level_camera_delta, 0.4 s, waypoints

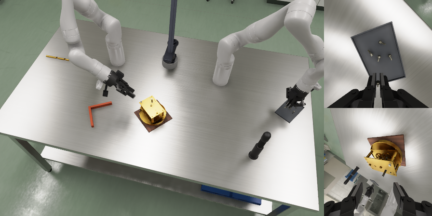R -169 1056 804, 75 63 -21, -16 48 86, 60. L 678 1168 804, -8 100 -3, 39 1 -92, 7. Camera 1235, -1 83 56, 100 1 0

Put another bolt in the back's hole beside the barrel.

R500500500 L417400537515456522493
